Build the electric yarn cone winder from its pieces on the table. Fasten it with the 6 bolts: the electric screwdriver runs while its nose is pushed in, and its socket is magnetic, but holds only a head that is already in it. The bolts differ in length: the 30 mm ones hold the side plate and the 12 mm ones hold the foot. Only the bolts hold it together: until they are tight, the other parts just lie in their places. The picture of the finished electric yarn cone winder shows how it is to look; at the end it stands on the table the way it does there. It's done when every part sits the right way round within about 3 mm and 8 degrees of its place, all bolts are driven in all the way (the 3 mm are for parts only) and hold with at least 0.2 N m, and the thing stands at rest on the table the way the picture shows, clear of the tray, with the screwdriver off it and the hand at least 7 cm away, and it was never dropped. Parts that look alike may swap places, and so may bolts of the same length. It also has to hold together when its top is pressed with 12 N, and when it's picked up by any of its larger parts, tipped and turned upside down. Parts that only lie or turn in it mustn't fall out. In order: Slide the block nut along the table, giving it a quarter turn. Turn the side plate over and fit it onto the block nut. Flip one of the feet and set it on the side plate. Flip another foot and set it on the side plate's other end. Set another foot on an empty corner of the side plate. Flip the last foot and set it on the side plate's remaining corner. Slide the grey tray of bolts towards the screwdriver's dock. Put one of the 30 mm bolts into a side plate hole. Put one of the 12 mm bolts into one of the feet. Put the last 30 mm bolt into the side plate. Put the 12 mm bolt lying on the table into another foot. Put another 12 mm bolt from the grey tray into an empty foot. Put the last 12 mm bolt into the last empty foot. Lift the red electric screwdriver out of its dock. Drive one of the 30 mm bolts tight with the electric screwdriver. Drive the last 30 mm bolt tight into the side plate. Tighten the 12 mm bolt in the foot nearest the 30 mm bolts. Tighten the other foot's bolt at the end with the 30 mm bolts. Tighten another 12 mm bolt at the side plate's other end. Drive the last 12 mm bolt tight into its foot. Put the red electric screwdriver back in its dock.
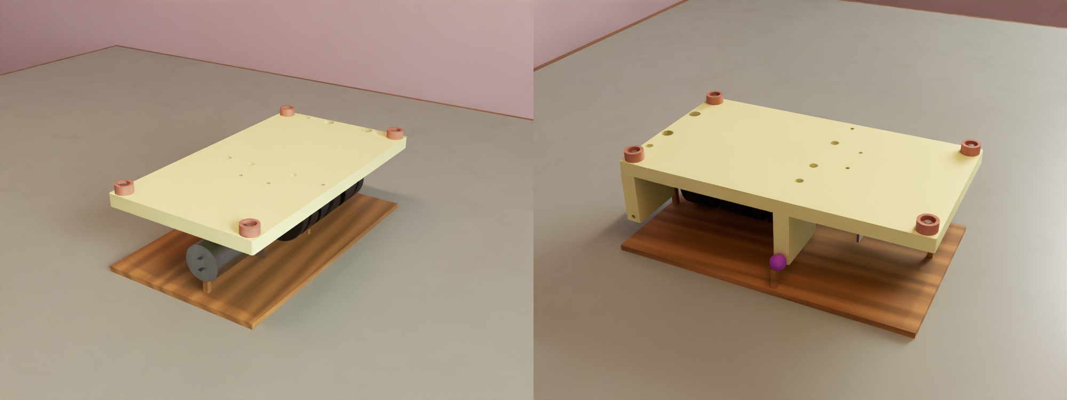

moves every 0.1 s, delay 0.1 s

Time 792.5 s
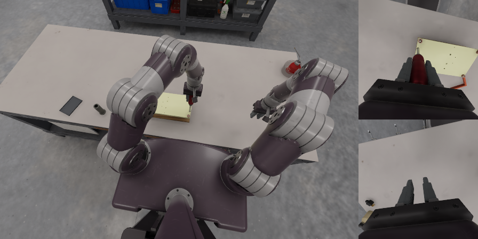C566 R612697340499600499401499516027e592579311 L519688362499600498401500516034e496575327

hold
hold
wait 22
L499499499
L499502500
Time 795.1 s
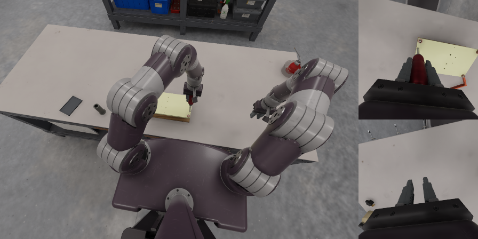C566 R612697340499600499401499516027e592579311 L519688362499600498401500516034e496575327

L499505500
L499505500
L499504499
L499503499
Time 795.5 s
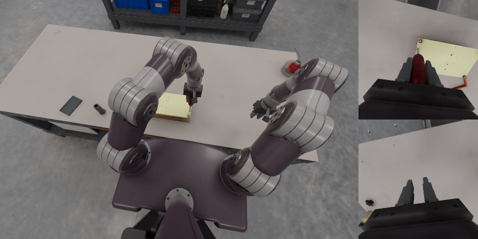C566 R612697340499600499401499516027e592579311 L519691362499600498401500516034e497578328

L499502499
L499501499
L499501499
hold
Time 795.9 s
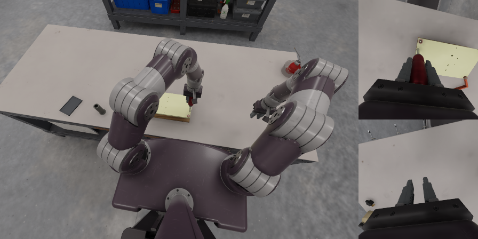C566 R612697340499600499401499516027e592579311 L519692362499600498401500516034e497579328

L499499499
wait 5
L499500499
L499501499
L499502499
